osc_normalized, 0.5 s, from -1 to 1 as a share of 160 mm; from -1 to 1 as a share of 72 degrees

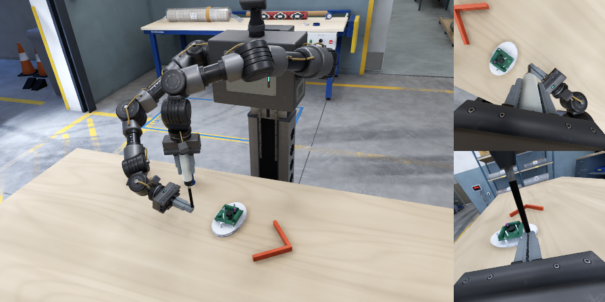R 579 -59 80, 0 97 -24, 100 0 -1, 2. L 579 -47 247, 0 0 -100, 42 -91 0, 30. Base. Camera 1323 507 865, -75 -40 -52, -43 90 -7

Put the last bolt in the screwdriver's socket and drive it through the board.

[-0.012, -0.025, 0.003, -0.008, -0.002, -0.007, 0.70, -0.006, 0.011, 0.015, 0.000, 0.000, 0.000, 0.64, 0.000, 0.000, 0.000]
